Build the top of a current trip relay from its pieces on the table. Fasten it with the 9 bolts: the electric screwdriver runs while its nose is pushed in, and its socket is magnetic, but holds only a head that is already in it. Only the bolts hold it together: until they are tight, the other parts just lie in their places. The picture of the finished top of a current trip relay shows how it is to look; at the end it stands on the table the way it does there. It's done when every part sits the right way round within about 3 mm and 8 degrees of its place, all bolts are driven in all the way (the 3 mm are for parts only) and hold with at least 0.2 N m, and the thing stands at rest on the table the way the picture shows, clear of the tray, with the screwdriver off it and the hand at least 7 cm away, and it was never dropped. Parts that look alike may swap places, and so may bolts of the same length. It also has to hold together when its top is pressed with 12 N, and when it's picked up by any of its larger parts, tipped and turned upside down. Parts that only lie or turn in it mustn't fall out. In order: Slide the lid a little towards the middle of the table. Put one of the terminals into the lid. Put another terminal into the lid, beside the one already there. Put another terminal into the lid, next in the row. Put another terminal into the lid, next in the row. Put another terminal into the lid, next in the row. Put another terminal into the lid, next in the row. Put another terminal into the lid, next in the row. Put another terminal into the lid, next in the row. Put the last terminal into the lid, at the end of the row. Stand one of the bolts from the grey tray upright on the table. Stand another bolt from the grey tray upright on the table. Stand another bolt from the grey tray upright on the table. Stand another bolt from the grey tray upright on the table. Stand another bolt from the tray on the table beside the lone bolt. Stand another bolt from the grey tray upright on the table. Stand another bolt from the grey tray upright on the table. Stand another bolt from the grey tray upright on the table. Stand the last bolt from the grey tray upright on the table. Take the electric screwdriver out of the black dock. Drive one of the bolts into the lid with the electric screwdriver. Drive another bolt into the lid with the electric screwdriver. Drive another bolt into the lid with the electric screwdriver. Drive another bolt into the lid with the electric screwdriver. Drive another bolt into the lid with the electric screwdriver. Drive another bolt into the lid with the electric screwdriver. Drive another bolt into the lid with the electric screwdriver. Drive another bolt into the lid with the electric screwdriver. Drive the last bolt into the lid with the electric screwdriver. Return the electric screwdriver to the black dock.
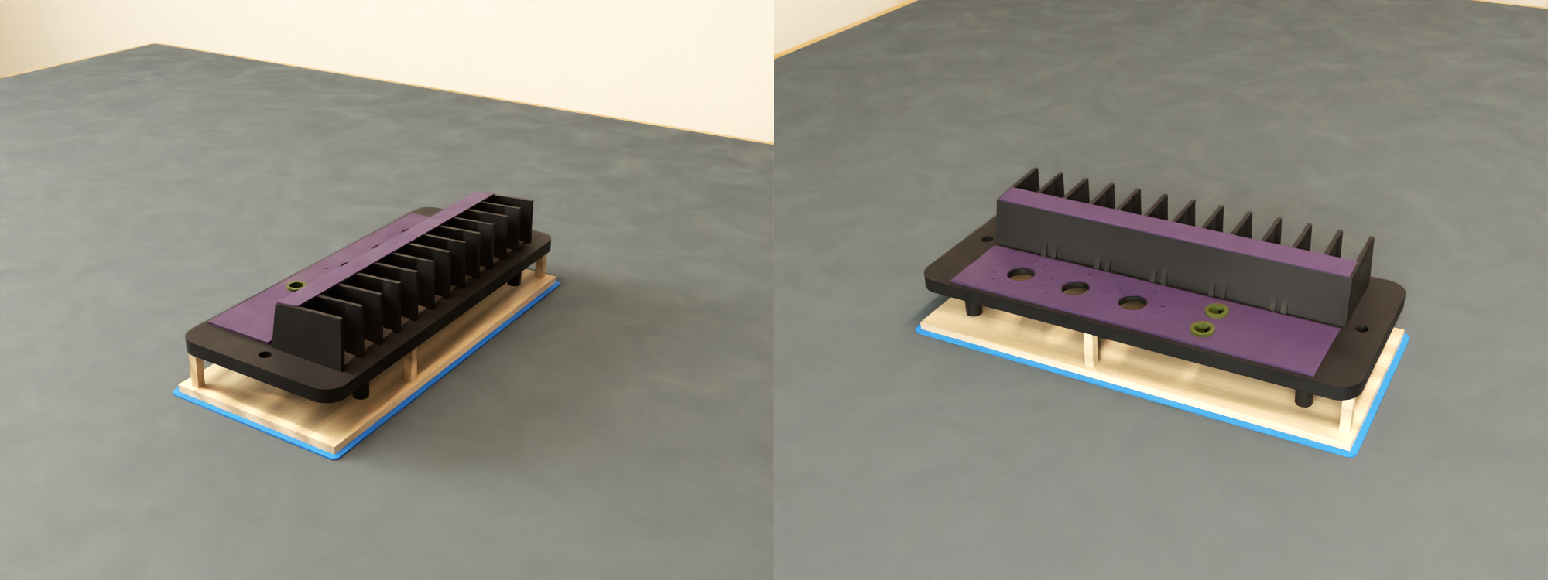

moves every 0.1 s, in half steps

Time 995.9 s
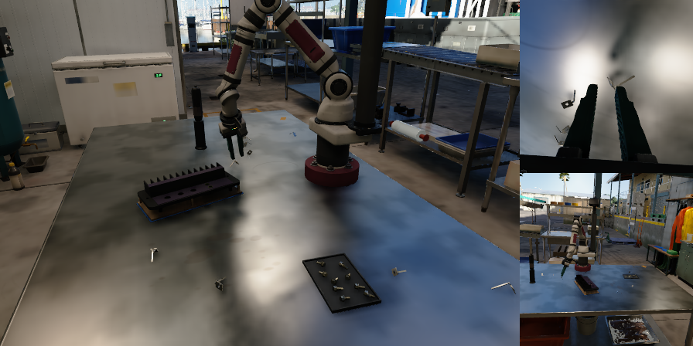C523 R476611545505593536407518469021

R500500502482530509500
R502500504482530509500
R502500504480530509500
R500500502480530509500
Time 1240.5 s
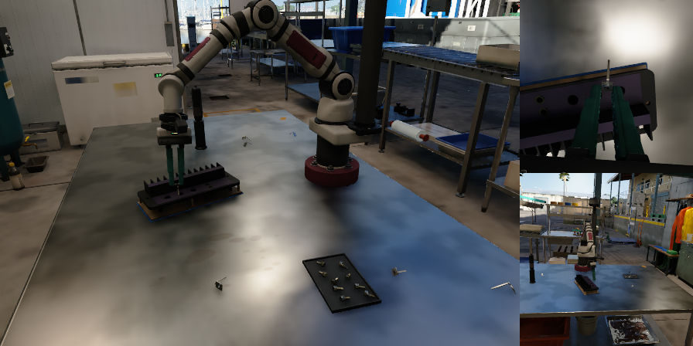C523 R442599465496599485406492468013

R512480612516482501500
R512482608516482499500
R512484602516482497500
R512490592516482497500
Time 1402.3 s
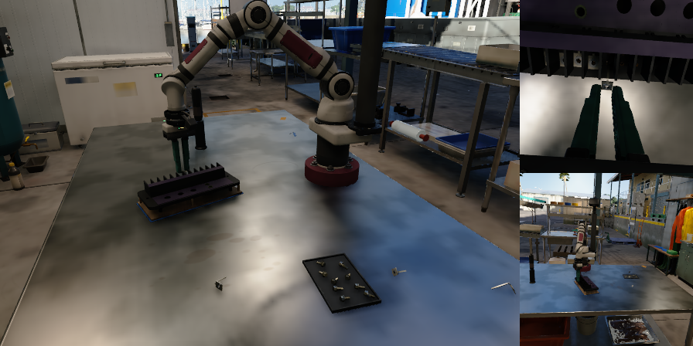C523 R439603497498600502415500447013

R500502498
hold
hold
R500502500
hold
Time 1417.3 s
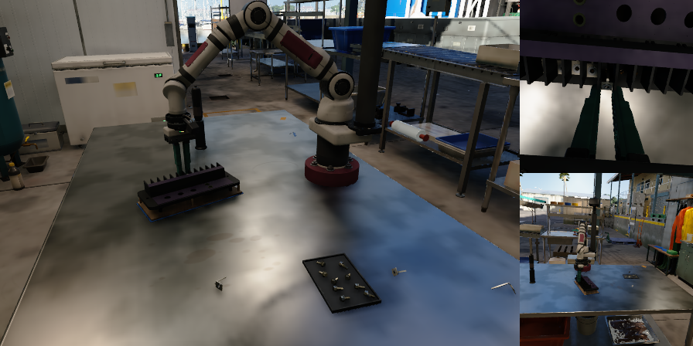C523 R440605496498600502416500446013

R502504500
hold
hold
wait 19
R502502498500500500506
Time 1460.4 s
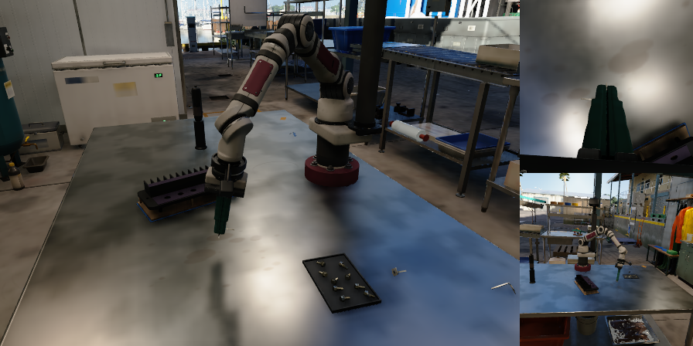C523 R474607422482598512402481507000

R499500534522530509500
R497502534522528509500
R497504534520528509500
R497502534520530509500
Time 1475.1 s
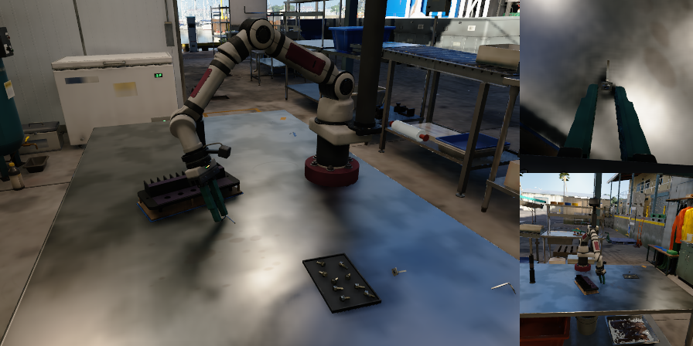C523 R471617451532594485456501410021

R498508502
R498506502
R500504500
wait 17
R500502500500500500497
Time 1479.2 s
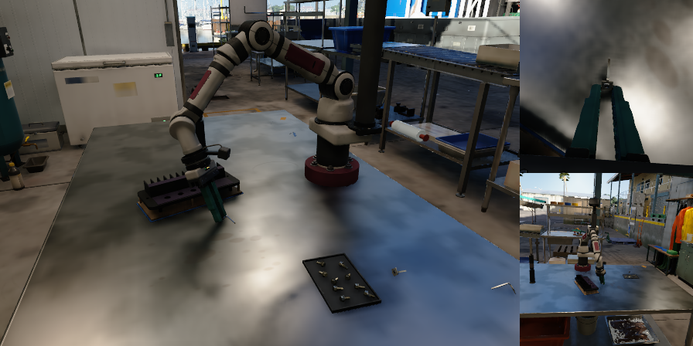C523 R471618451532594485457500410013

hold
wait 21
R500498500
R500492500
R498480502
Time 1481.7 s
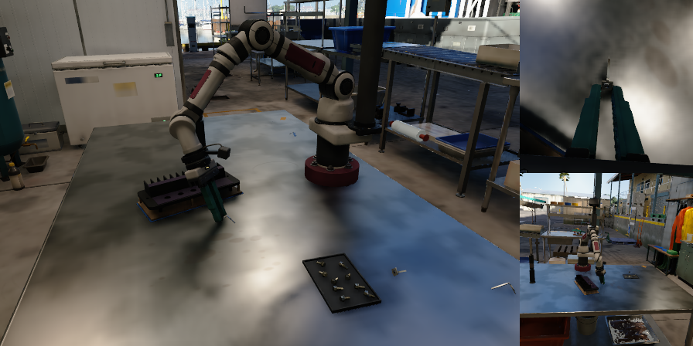C523 R471617451532594485456500410013

R494470508502502502500
R483464521504506504500
R471462533506510506500
R460460548508514508500
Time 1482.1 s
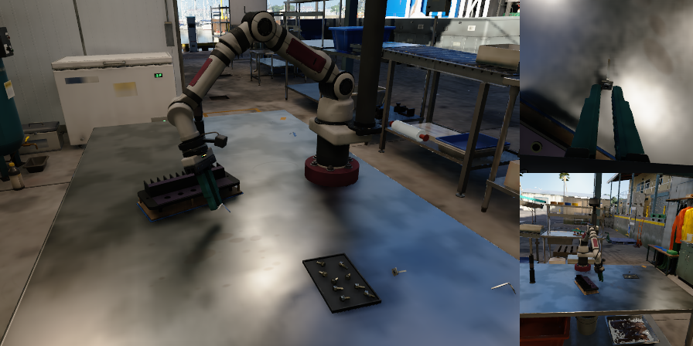C523 R468611454529595486453501412013

R450462562510518510500
R441464572513522514500
R435464579513526516500
R433466583515526515500
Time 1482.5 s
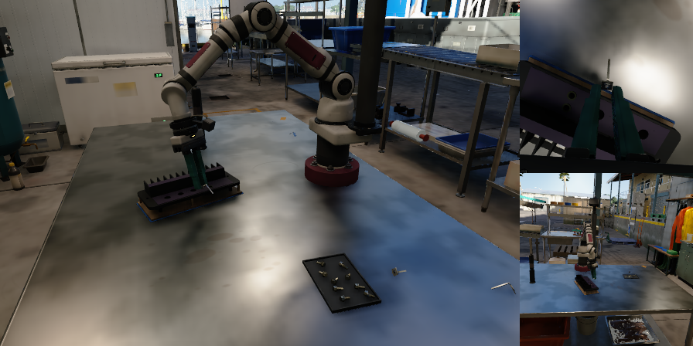C523 R455601470518598489438502421013

R435468581515526513500
R437468576515526515500
R437472570515526515500
R444480562513524514500
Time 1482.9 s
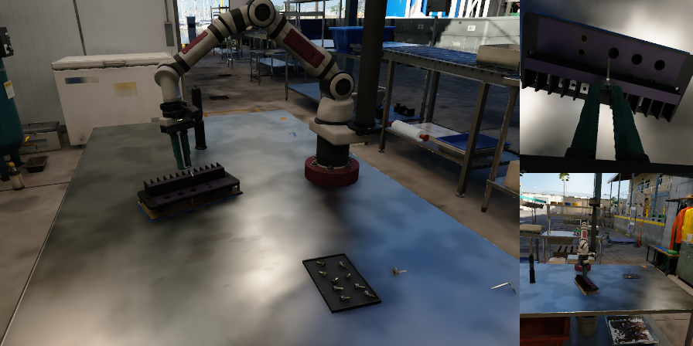C523 R442595486506600497424502435013

R452490556510520512500
R467506539508514510500
R483524521506510506500
R494532508
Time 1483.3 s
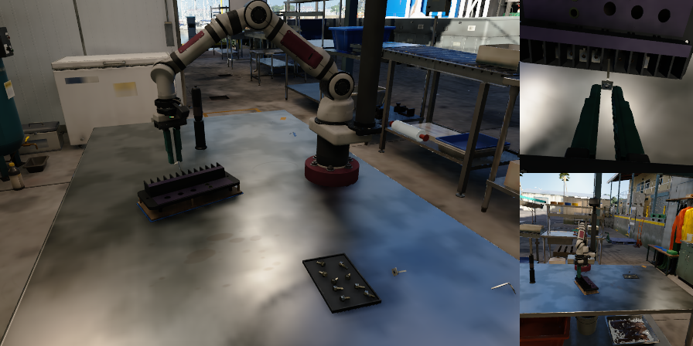C523 R435596495500600502417501444013

R498530500
R502524498
R502518498
R502514498
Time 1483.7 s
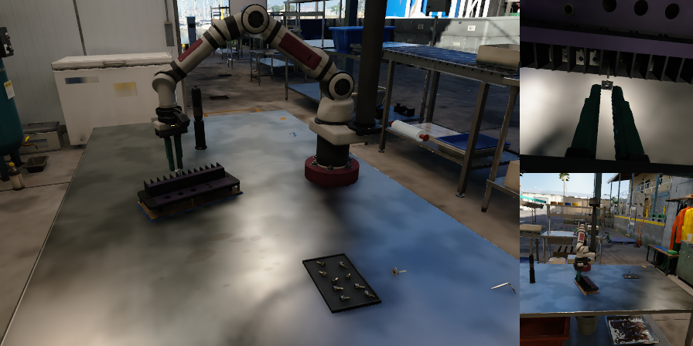C523 R435601495500600502417501444013

R502510498
R502508500
R500506500
R500504500
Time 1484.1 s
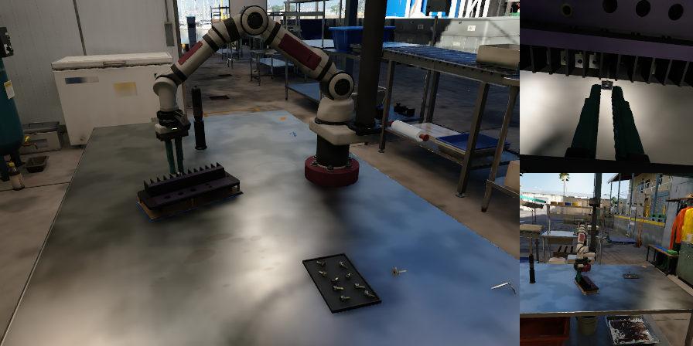C523 R435603495500600502417501445013

R500502500
R500502500
R500502500
R500502500
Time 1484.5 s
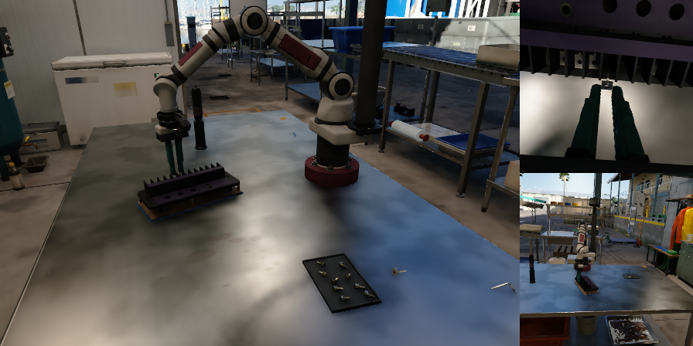C523 R435603495500600502417501444013

hold
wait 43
R502500498
R502500496500502500500
R504502494
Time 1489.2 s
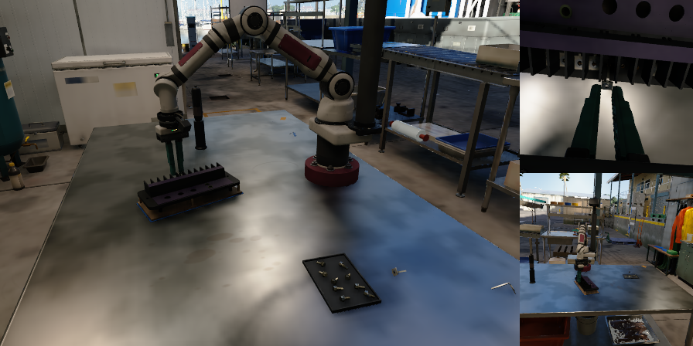C523 R435604494500600502417501445013

R506502494
hold
hold
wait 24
R500504500
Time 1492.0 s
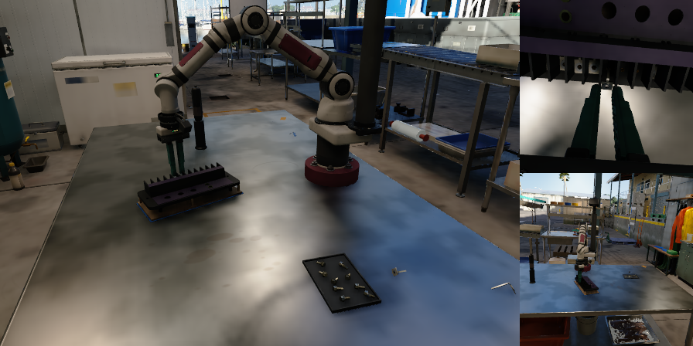C523 R436604493500600502416501445013

hold
R500502500
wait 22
R500502500
hold
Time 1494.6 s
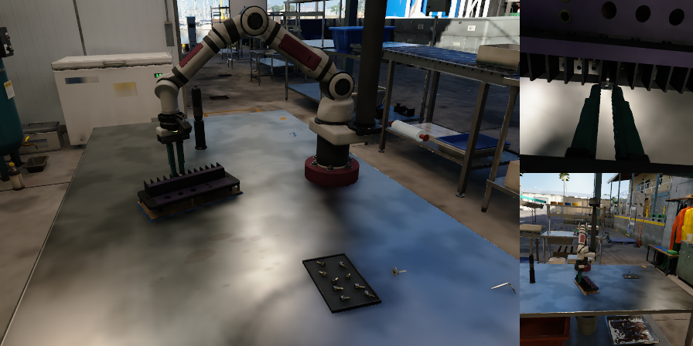C523 R436605493500600502416501445013

R500502498
R500502498
R500504498
hold
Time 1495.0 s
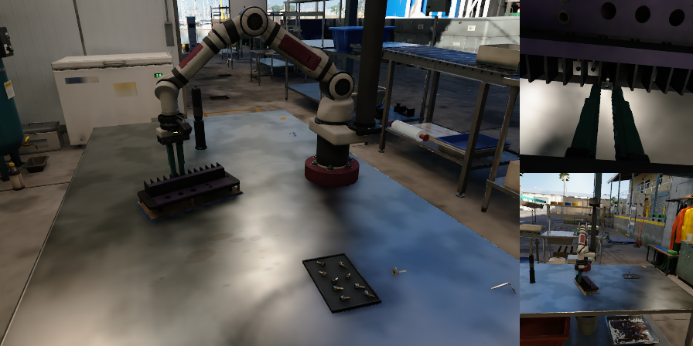C523 R436605493500600502416501445013

R502502498
R502504498
hold
hold
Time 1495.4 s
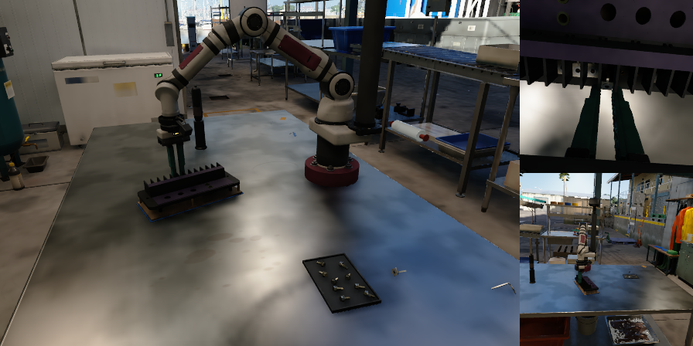C523 R436606493500600502416501445013

R502502500
hold
R500502500
hold
hold
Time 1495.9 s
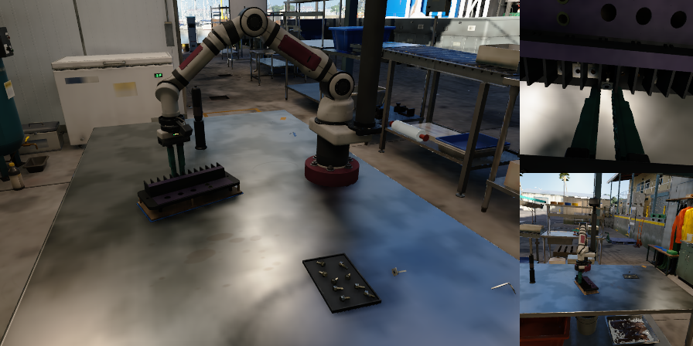C523 R437606493500600502416501445013

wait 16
R500500500500500500506
hold
hold
R500502502
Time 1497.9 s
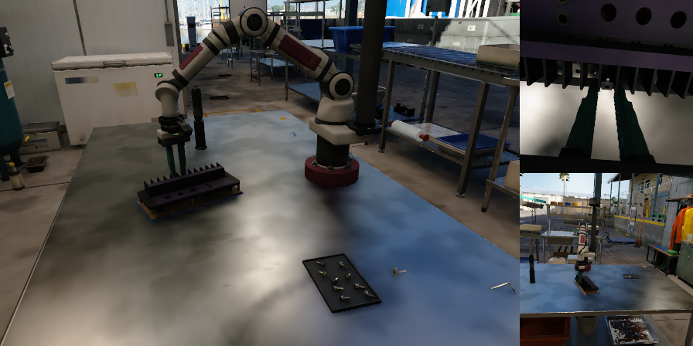C523 R437606493500600502416501445019

R498504504
R494506506498500500500
R494508508
R494508508498500500500
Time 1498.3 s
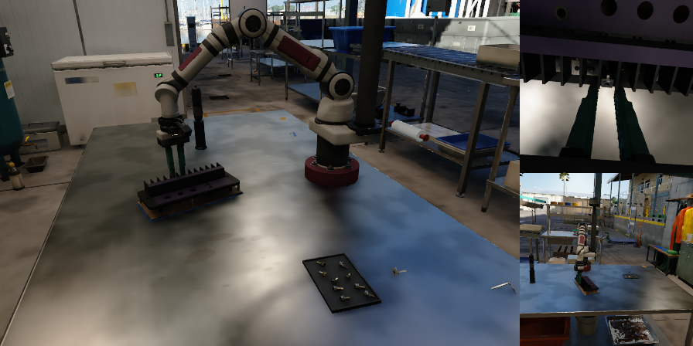C523 R436607494500600501416501445019

R494508506498500500500
hold
R498502502
R500500502500500500497
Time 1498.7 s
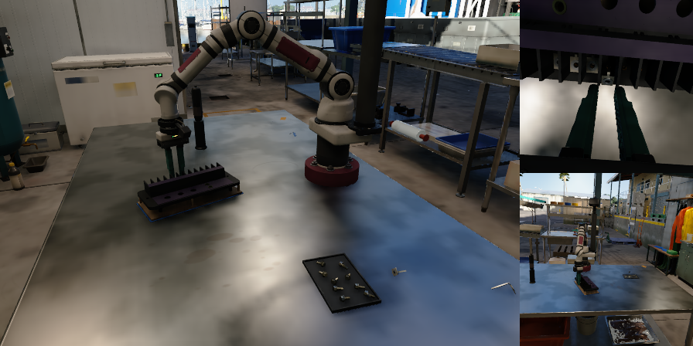C523 R435609495500600500416500445019

hold
hold
R500500498500500500497
hold
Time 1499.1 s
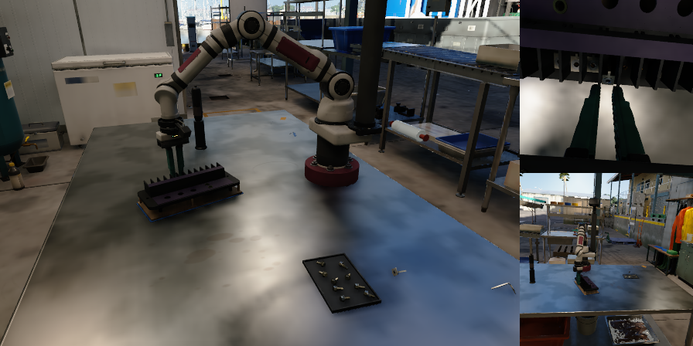C523 R435609495500600500416500445014

R500500500500500500497
hold
R500500500500500500497
hold
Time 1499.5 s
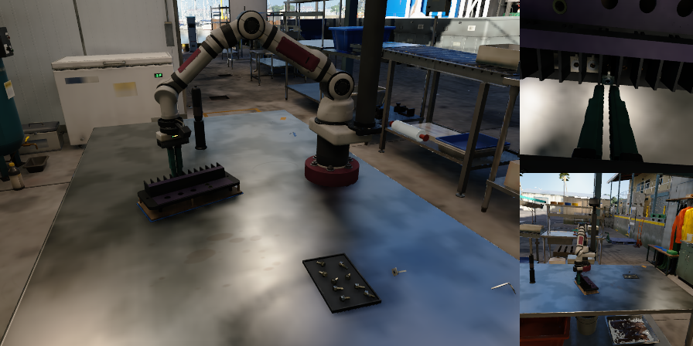C523 R435609495500600500416500445006

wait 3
R502498498
R504498496
R504500494
hold
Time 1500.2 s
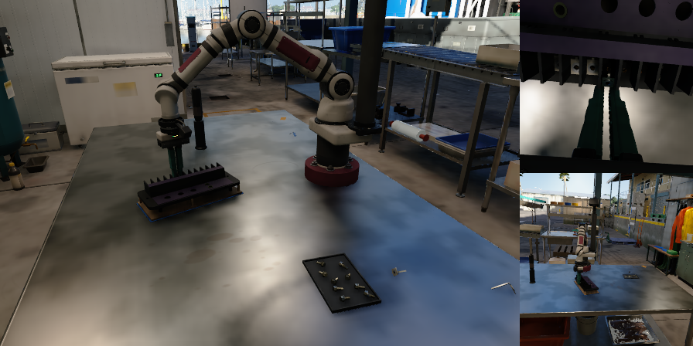C523 R436608494500600500416500445006

R502500496
R504500496
R504502496
R504502496
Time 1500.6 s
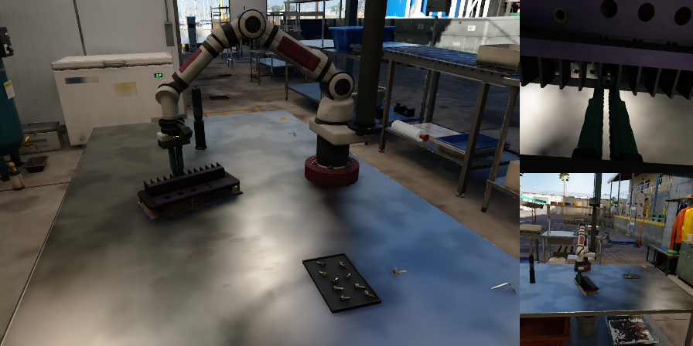C523 R436608493500600501416500445006

hold
R502502498
hold
hold
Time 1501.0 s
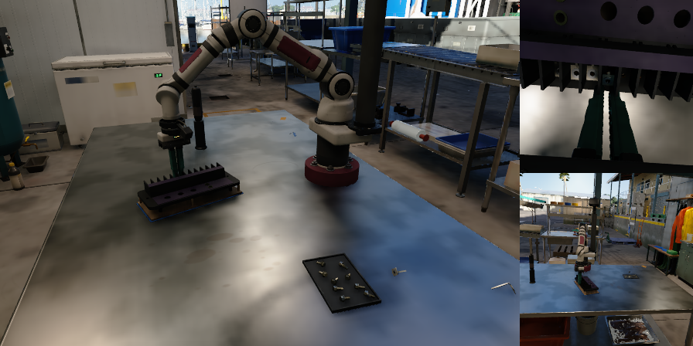C523 R436608493500600500416500445006

hold
hold
hold
hold
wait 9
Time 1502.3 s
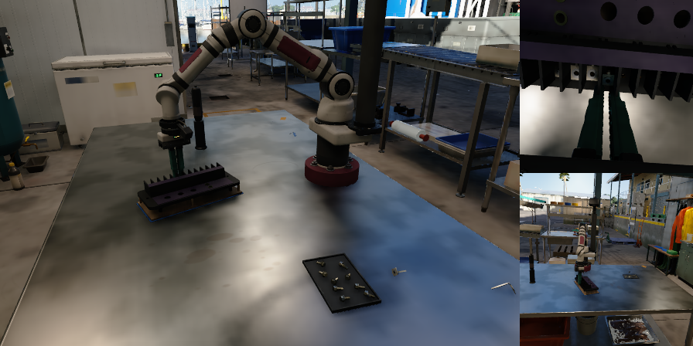C523 R436608493500600500416500445006

hold
hold
hold
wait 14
R498502502
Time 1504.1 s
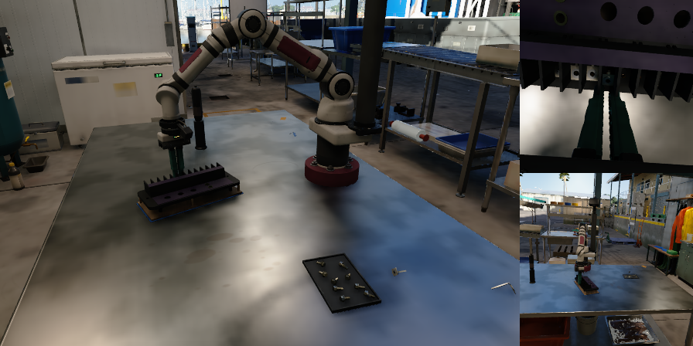C523 R437608493500600500416500445006

R496500504
R496500506
R496500504
R498500502
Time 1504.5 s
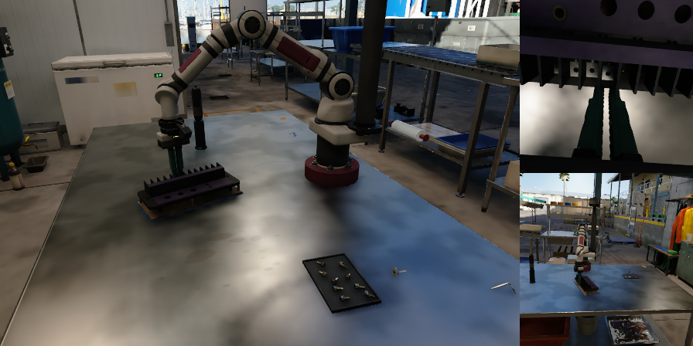C523 R436609494500600500416500445006

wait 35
R500502500
hold
R500502498
hold
R502502496
R504500496
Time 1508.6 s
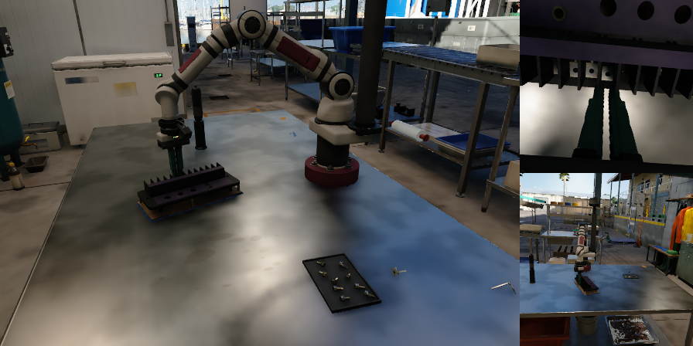C523 R436609494500600501416500445006

R504500496
R502500496
R502500498
hold
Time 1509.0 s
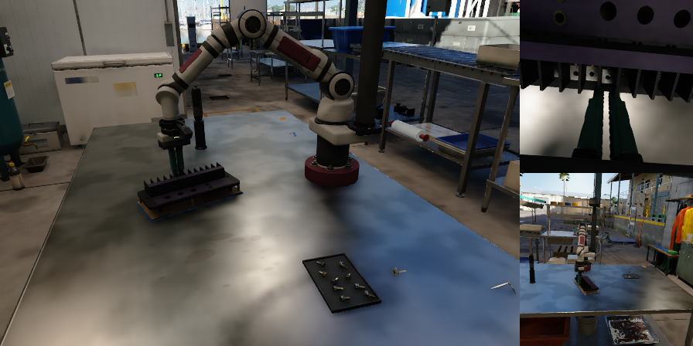C523 R436609493500600500416500445006

hold
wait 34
R498500504
R496498506
R496498504
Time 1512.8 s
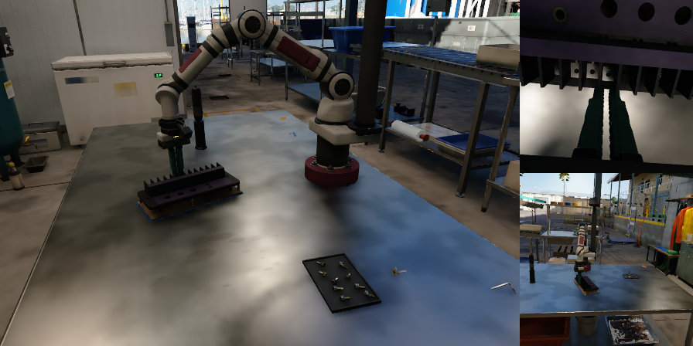C523 R436608494500600500416500445006

R498500502
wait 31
R500502500
hold
R502502498
R502502496
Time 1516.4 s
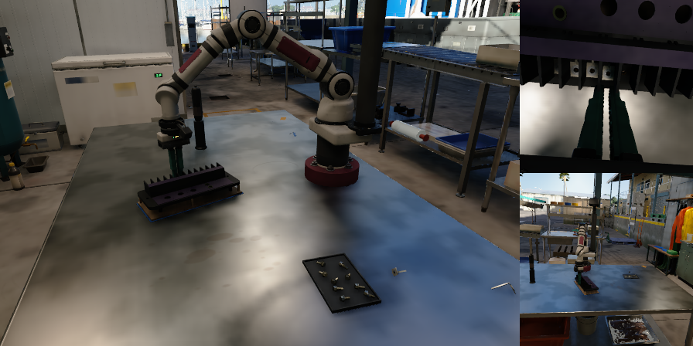C523 R436609494500600500416500445006

R504502494
R504502494
hold
R502502498
R502502498
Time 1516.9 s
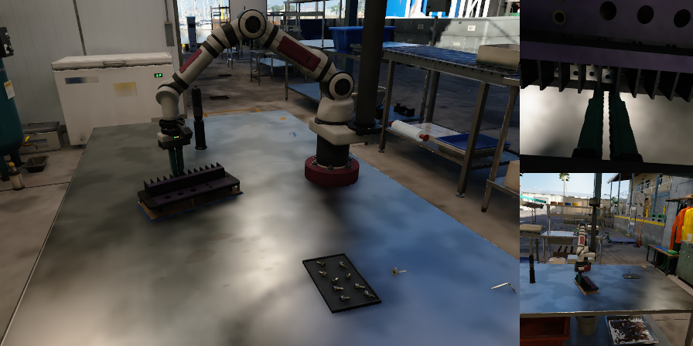C523 R436609493500600501416500445006

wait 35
R500498500
hold
hold
R500502502
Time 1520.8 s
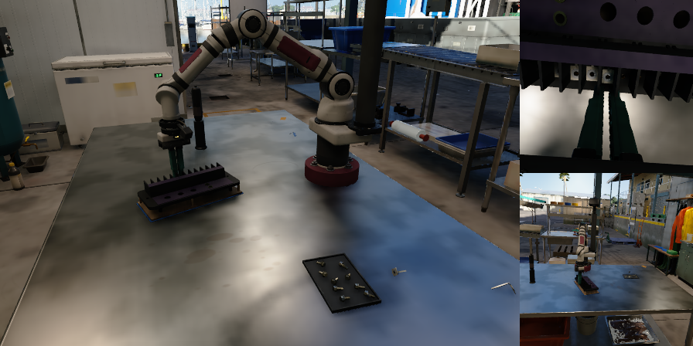C523 R436608493500600500416500445006

hold
R500500500
hold
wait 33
R498500502
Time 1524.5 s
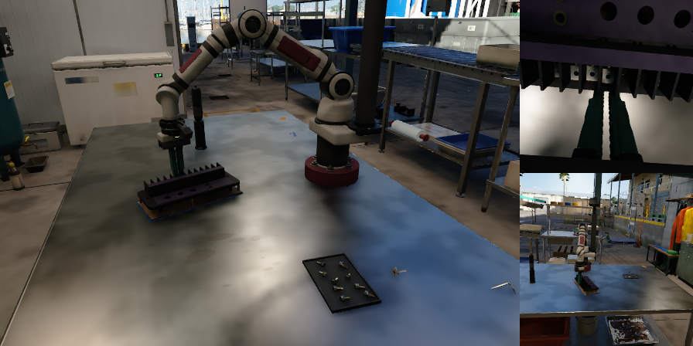C523 R436609493500600500416500445006

R496500506
R496500506
R498498504
hold
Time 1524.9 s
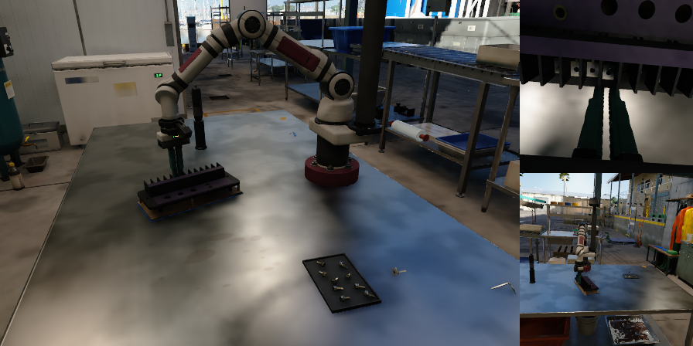C523 R436608494500600500416500445006

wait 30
R500502500
R498504500
R500502500
R502502498
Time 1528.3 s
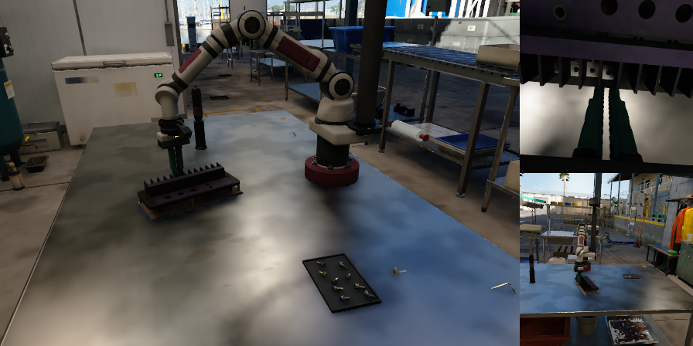C523 R436609494500600500416500445006

R502502496
R504502494
hold
R504502496
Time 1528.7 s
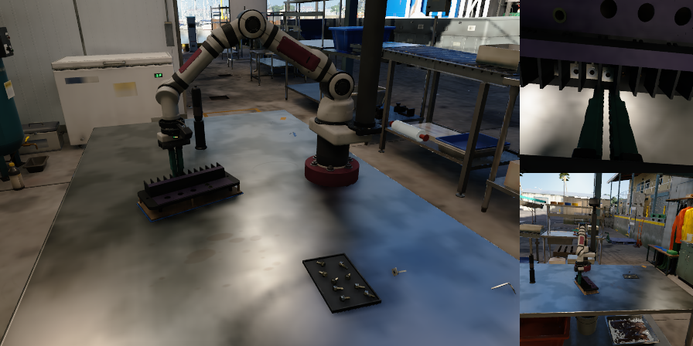C523 R436609493500600501416500445006

hold
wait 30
R500502500
R498502502
R496500504
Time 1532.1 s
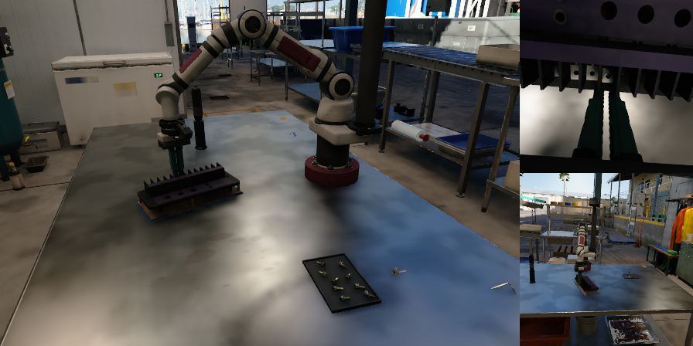C523 R436609493500600500416500445006

R494500506
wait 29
R500502500
R502502498
hold
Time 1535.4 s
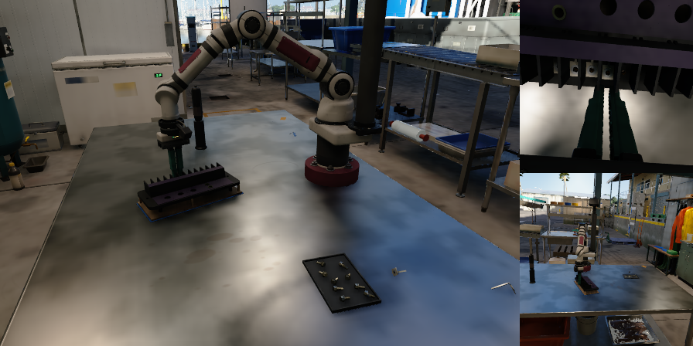C523 R436609494500600500416500445006

R504502496
hold
R504502496
R504502496
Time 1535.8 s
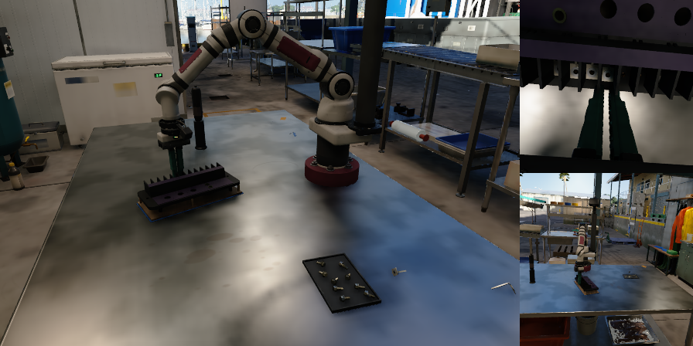C523 R436609493500600501416500445006

R504502496
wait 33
R500500500
R500498500
hold
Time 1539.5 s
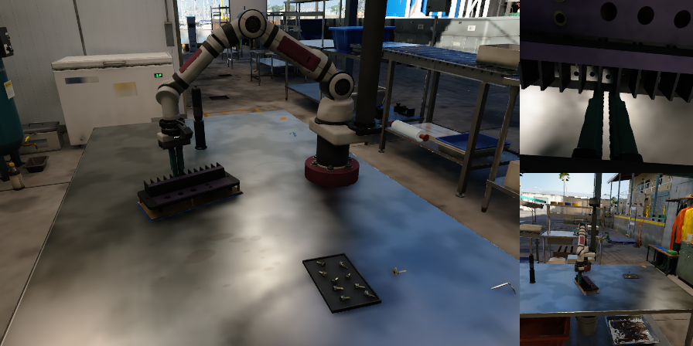C523 R437608493500600500416500445006

hold
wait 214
R498496502
R498488504500500500515
R498478510
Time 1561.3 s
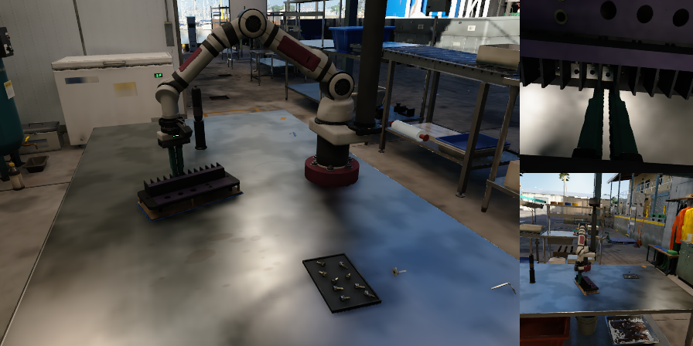C523 R436607493500600500416500445006

R503472518498498500500
R515474533496496500500
R530482547494496500500
R542492560494496502500
